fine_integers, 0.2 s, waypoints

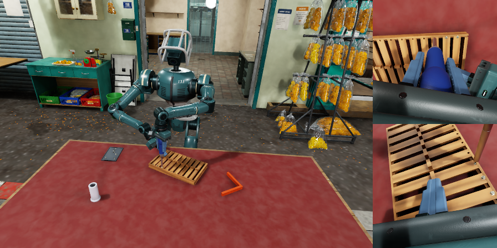R 477 51 823, 33 74 -59, 91 -40 0, 0. L 570 62 930, 0 0 -100, -52 -85 0, 36. Base. Camera 1544 399 1625, -87 -18 -47, -22 98 3
47744,5140,82324,-20358,-13279,-10357,0,57038,6244,93025,30213,-8474,47,3554,0,0,0

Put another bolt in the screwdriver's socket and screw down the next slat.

47727,5141,82336,-20354,-13282,-10353,25,57039,6243,92952,30214,-8479,51,0,0,0,0
